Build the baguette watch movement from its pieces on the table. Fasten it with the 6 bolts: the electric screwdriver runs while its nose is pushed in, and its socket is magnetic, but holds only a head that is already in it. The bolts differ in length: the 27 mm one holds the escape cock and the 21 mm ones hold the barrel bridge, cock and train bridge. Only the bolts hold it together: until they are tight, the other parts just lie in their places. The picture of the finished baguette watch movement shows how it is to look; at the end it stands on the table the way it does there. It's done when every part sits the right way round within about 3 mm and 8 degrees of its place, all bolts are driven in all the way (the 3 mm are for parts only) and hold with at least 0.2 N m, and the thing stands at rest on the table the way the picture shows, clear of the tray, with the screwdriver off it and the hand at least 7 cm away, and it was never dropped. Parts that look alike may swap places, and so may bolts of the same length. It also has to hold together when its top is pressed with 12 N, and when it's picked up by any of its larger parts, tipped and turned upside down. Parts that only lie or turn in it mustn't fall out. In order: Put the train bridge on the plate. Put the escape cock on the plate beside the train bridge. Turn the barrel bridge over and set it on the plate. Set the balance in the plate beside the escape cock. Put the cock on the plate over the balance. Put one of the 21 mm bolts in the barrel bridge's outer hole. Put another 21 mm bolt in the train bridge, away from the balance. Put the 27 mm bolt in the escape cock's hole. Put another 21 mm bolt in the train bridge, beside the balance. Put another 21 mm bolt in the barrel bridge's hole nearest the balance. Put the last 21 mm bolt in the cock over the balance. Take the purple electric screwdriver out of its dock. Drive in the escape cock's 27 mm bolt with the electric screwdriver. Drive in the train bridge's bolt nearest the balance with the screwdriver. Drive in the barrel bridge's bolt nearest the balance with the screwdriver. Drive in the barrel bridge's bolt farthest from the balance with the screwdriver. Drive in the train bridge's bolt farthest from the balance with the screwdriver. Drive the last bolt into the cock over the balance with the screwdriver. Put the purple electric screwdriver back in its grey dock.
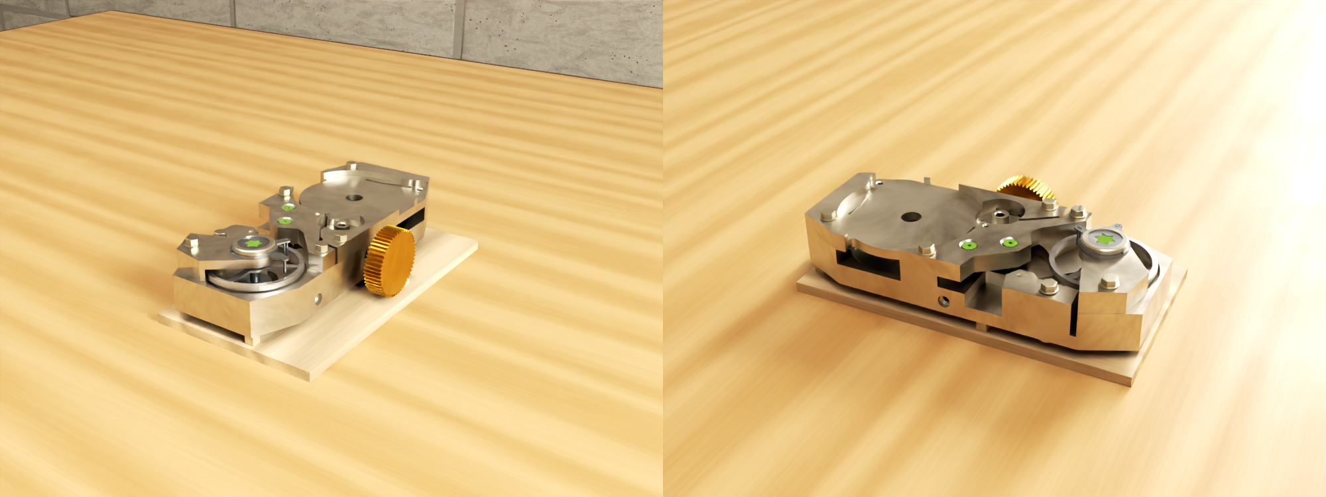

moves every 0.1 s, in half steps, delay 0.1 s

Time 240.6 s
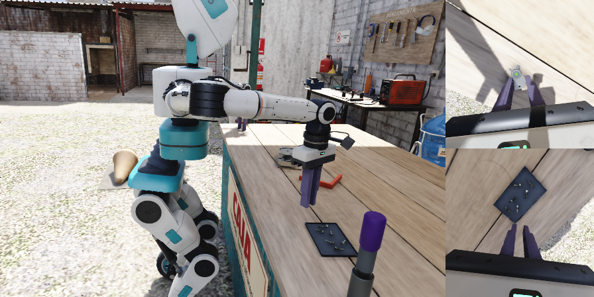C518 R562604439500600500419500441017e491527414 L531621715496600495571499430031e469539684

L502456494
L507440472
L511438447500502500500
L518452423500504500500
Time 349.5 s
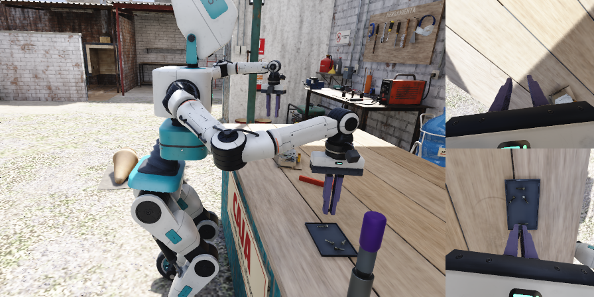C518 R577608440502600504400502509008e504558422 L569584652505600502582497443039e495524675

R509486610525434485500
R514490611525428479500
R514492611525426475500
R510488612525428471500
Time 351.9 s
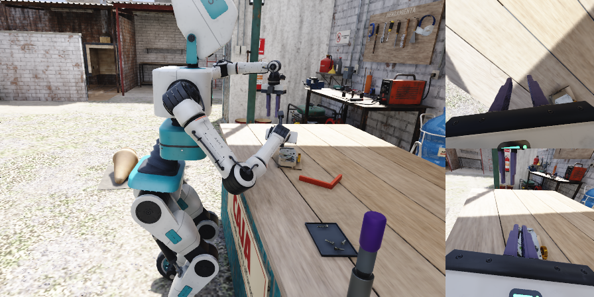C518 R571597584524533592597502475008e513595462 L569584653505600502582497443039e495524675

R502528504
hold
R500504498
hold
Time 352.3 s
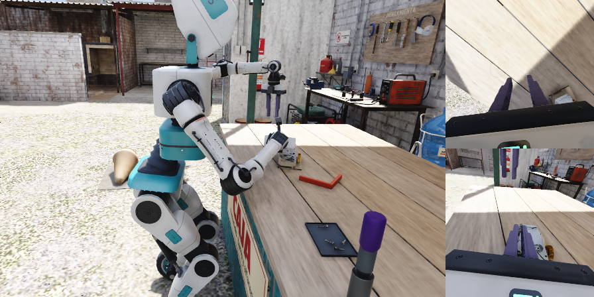C518 R571603587524532592597500475008e512597465 L569584652505600502582497443039e495524675

hold
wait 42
R500502500
R500506500
R498510498498500502500
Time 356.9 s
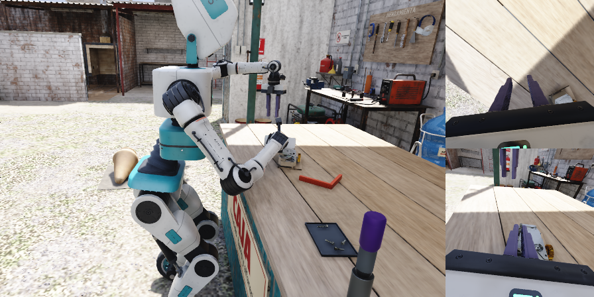C518 R571603586524532592597500475008e512597464 L569584652505600502582497443039e495524675

R498510498
R500508500
hold
R500502502
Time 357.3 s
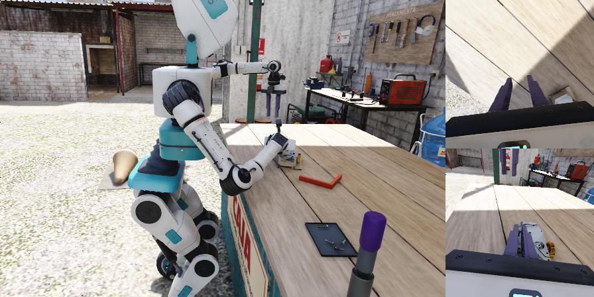C518 R570605586524533591597501475008e511597464 L569584652505600502582497443039e495524675

R500502502
R500502502
hold
R500500504502500500500
R500500502508500498500
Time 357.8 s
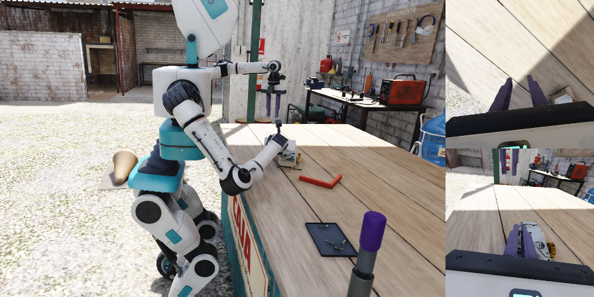C518 R570606586524533591597501475008e511597465 L569584652505600502582497443039e495524675

R500500498514500497500
R500502496510500498500
hold
hold
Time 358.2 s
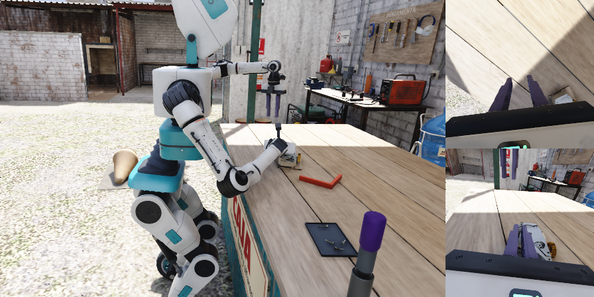C518 R570606586524527593597501475008e509599464 L569584652505600502582497443039e495524675

hold
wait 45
R500500498504500498500
R500502496512500495500
R500506496516500495500
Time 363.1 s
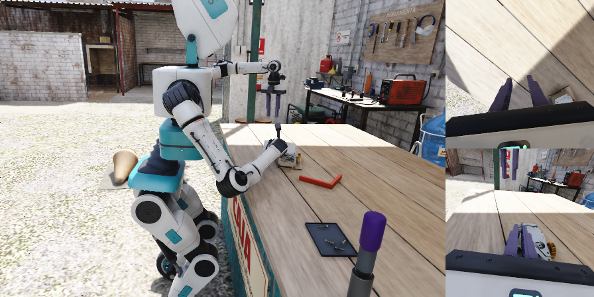C518 R570605586524526594597500475008e508599464 L569584652505600502582497443039e495524675

R500510496514502495500
R500510496510502496500
R502508498506500498500
R502504500504500500500
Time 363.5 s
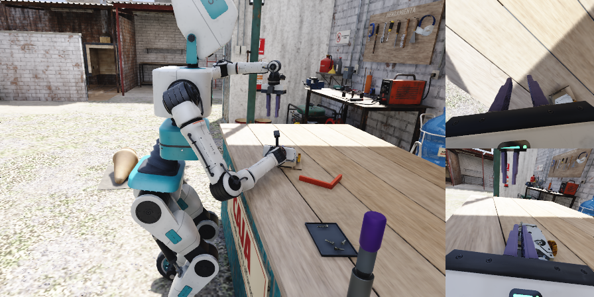C518 R570607585525515595597500474008e503603465 L569584652505600502582497443039e495524675

hold
hold
hold
hold
hold
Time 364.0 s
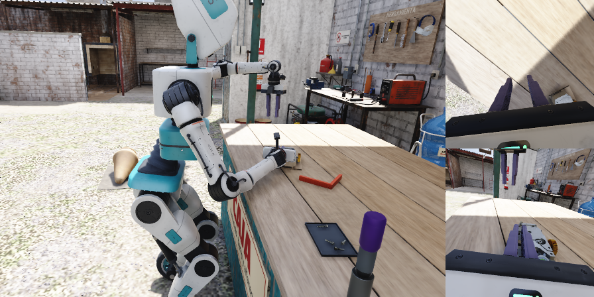C518 R570608585526513596597500474008e502604465 L569584652505600502582497443039e495524675

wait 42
R500500498498500500500
R498500498496500500514
R500500498498500498508
hold
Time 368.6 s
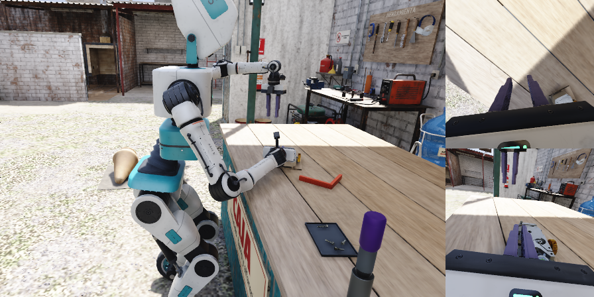C518 R570608585526515595597499474008e503603465 L569584652505600502582497443039e495524675

R500500500500500500500
hold
hold
hold
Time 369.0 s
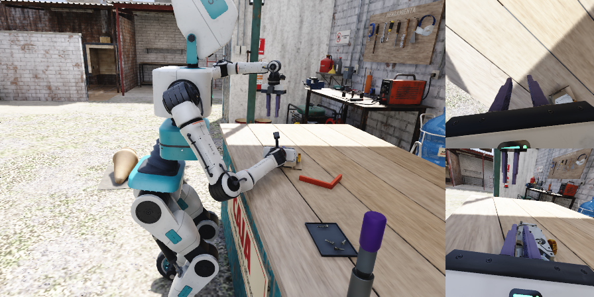C518 R570608585526515596597499474016e503603465 L569584652505600502582497443039e495524675

hold
hold
hold
hold
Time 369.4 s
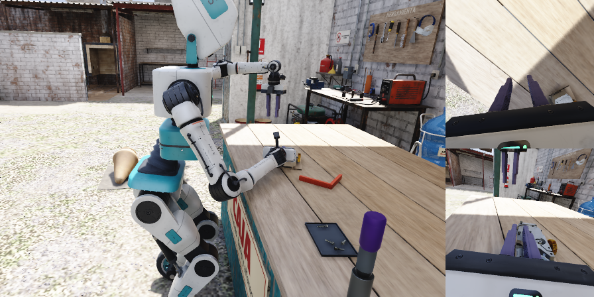C518 R570608585526515596597499474016e503603465 L569584652505600502582497443039e495524675

hold
hold
hold
hold
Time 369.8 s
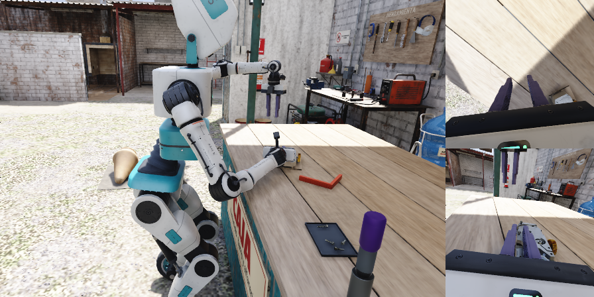C518 R570608585526515596597499474016e503603465 L569584652505600502582497443039e495524675

hold
hold
hold
hold
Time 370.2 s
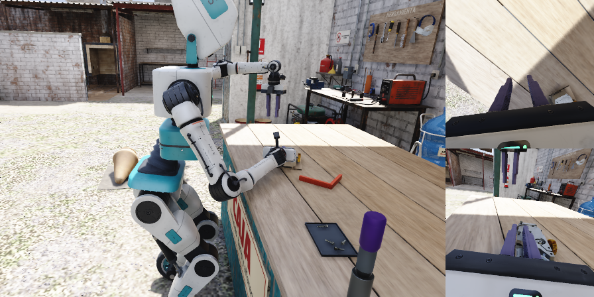C518 R570608585526515596597499474016e503603465 L569584652505600502582497443039e495524675

hold
hold
hold
hold
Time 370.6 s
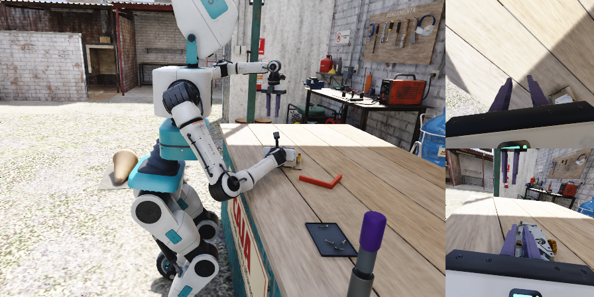C518 R570608585526515596597499474016e503603465 L569584652505600502582497443039e495524675

hold
hold
hold
hold
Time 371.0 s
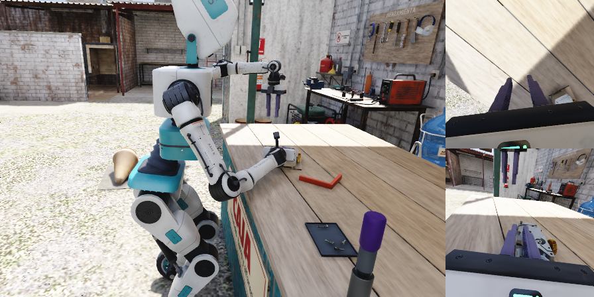C518 R570608585526515596597499474016e503603465 L569584652505600502582497443039e495524675

hold
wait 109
R498494498
R498484494
R499472482
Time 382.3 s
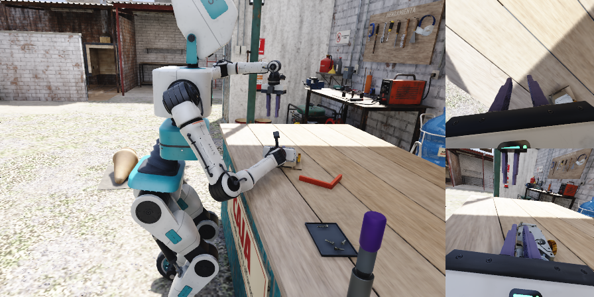C518 R570607585526515596597499474016e503603464 L569584652505600502582497443039e495524675

R500460464498500502500
R501462440496500506500
R502472418495502510500
R503484404489502517500
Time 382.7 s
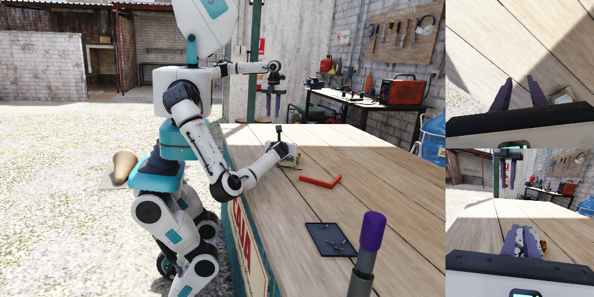C518 R570599574526518595596502474016e504599456 L569584652505600502582497443039e495524675

R505488400483504525500
R509492399480506531500
R511494399478510535500
R509496399476512537500
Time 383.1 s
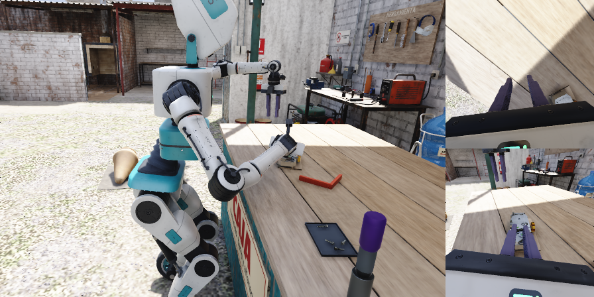C518 R572597552525535590593516468016e503589440 L569584652505600502582497443039e495524675

R507498398474514537500
R507502400474514535500
R509504399474516533500
R509504399472518533500
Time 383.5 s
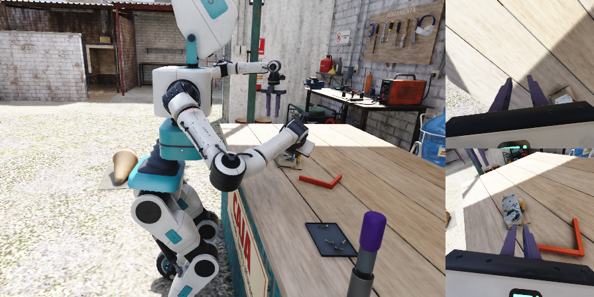C518 R573597530521558579582533453016e503575429 L569584652505600502582497443039e495524675

R507504402472520531500
R507504402472522531500
R509506397471524529500
R509508399471526527500
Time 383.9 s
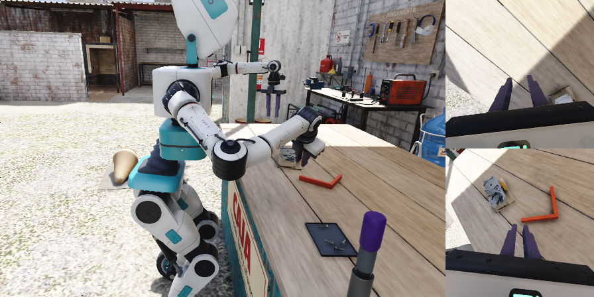C518 R575598508516577561564539434016e504565424 L569584652505600502582497443039e495524675

R509510401471526525500
R509510401469526524500
R509512401469528522500
R507516402469530520500
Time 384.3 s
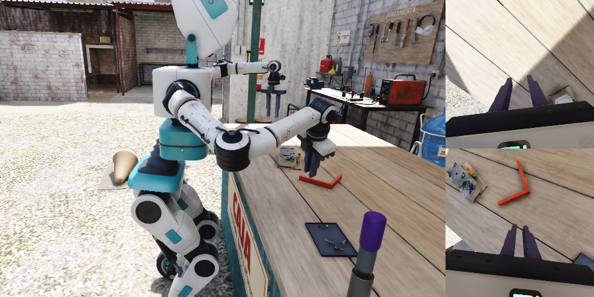C518 R577600485511591540541532415016e506559423 L569584652505600502582497443039e495524675

R507516402467530520500
R507516402469530518500
R509518403471528513500
R509522401472524509500
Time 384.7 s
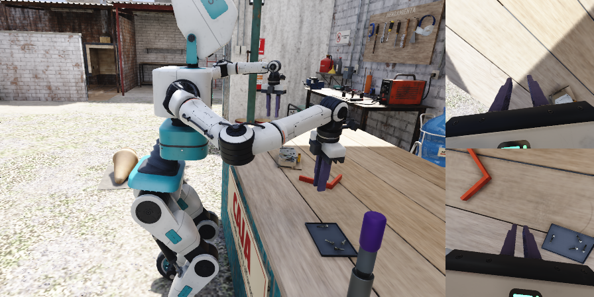C518 R579603463504599516516516403016e509555423 L569584653505600502582497443039e495524675

R507526404476520507500
R506536414482514505500
R506546428490508502500
R504550450494504500500
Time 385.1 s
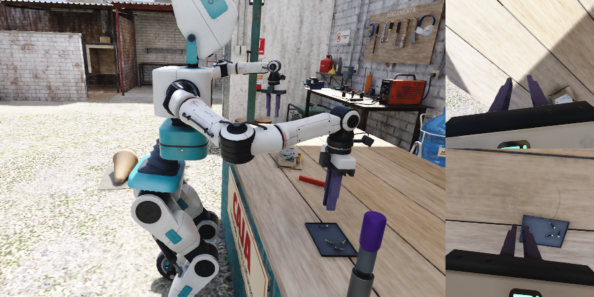C518 R580610444500600501502501400016e509554423 L569584652505600502582497443039e495524675

R501542478
R500528496
hold
hold
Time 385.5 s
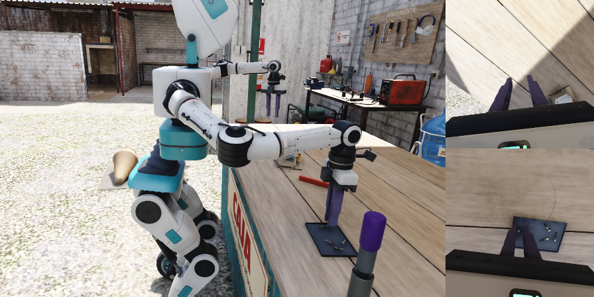C518 R580618439500600499501499400016e507556423 L569584652505600502582497443039e495524675

hold
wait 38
R500506500
R498514500
R496516500
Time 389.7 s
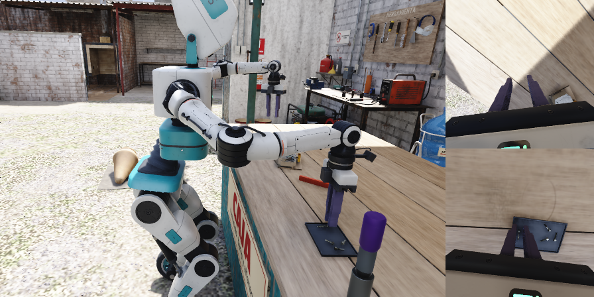C518 R580618439500600499501499400016e507556423 L569584652505600502582497443039e495524675

R496512498
R498506494500506500500
R500504490500512500500
R499504486500518500500
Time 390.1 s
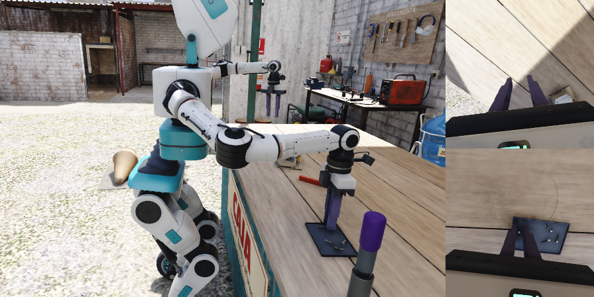C518 R580621439500600500500500400016e506557423 L569584653505600502582497443039e495524675

R499506484500520500500
R500504490500512500500
hold
hold
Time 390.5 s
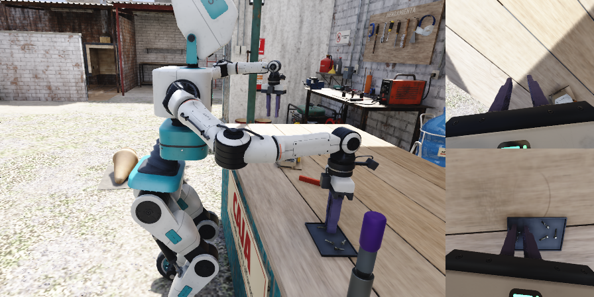C518 R579622436500600500488500401016e506557422 L569584652505600502582497443039e495524675

hold
hold
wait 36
R500502500500502500500
R500502502500502500484
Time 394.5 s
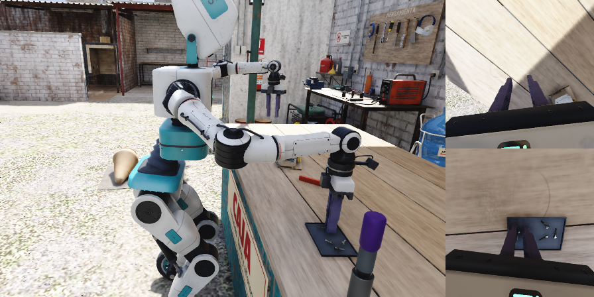C518 R580621436500600500488500401016e506557422 L569584652505600502582497443039e495524675

R500502502
hold
hold
hold
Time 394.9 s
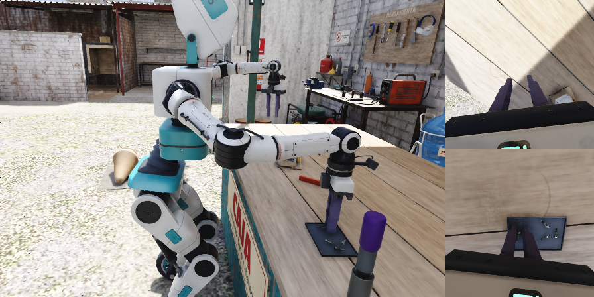C518 R580622436500600500487500401010e506557422 L569584652505600502582497443039e495524675

hold
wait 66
R500490500
R498470500
R499450516502498498500
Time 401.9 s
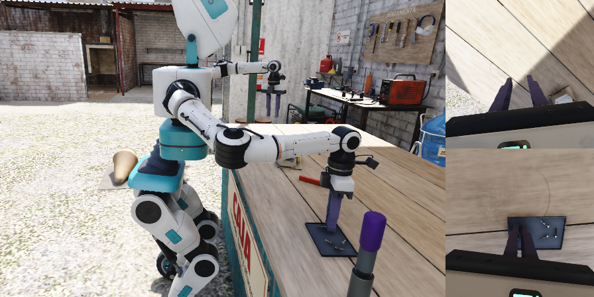C518 R579620436500600500487500401008e506557422 L569584652505600502582497443039e495524675

R498440544504496498500
R500442572508492496500
R499456594514484493500
R499466606519478489500
